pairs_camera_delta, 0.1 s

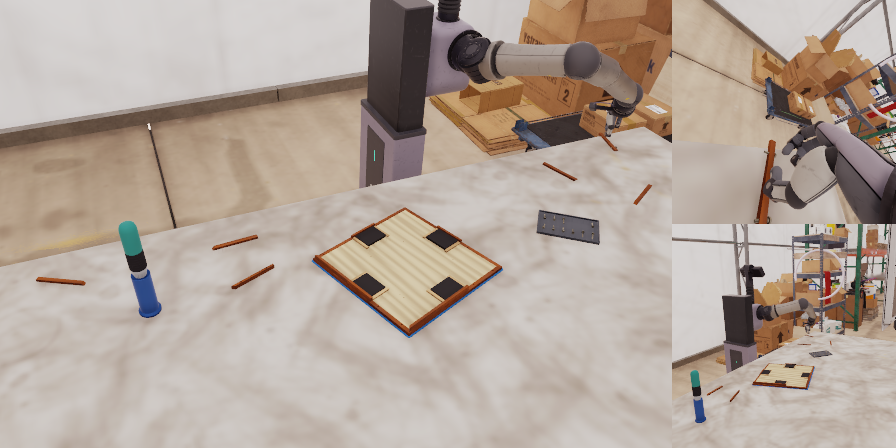R 840 -281 1818, 0 79 61, 35 -57 74, 10, tips 14 23 91, 14 56 91, 5 36 62, -8 34 55. Base. Camera 914, 0 -79 -61

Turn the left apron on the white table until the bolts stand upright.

position x=+1 y=+4 z=-7 rotation rx=+0.2 ry=+17.3 rz=+13.5 grip=-1 thumb thumb_x=+0 thumb_y=+0 thumb_z=+0 index index_x=+0 index_y=+0 index_z=+0 middle middle_x=+0 middle_y=+0 middle_z=+0 ring ring_x=+0 ring_y=+0 ring_z=+0 | base forward=+0 left=+0 turn_left=+0.0
